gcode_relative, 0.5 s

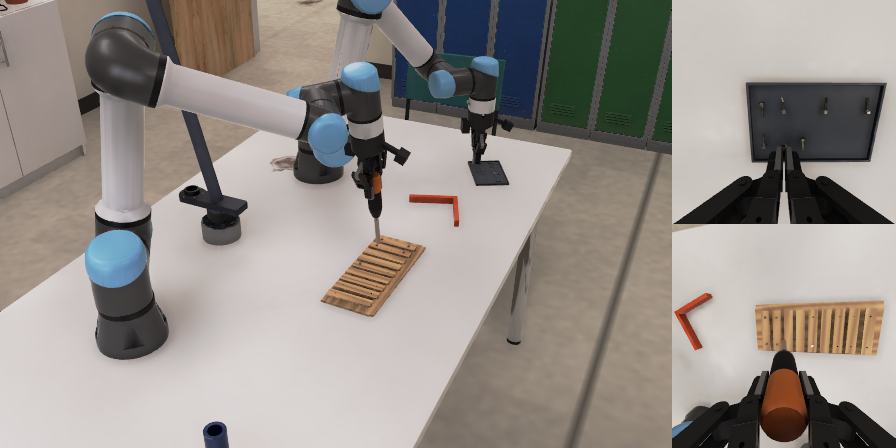R 406 50 217, 3 18 -98, -4 -98 -18, 33. L 477 644 41, 0 -1 -100, 47 -88 1, 2. Camera 1014 -1300 1013, -40 76 -52, 89 45 -2

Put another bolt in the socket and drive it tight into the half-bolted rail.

T1 G91 G1 X26.3 Y67.8 Z3.6 A19.6 B-1.4 C1.1 S14.7
T2 G91 G1 X-6.4 Y-81.5 Z15.1 A-8.5 B-6.4 C-23.5 S0.0
